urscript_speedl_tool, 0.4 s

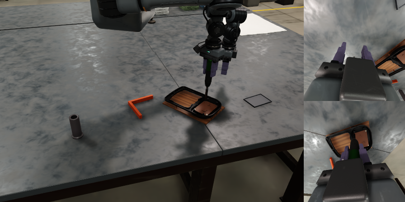R 263 580 1091, 0 100 0, 68 -1 -73, 31. L 388 666 1282, 1 100 0, -33 0 -94, 50. Base. Camera 758, 0 56 83, 100 0 0

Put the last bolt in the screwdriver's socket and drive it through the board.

speedl(in_tool([0.000, 0.001, 0.006, 0.00, 0.00, 0.00]), a=5) # right
rq_move(255) # right
speedl(in_tool([0.000, 0.000, 0.000, 0.00, 0.00, 0.00]), a=5) # left
rq_move(118) # left
set_base([0.000, 0.000, 0.000])
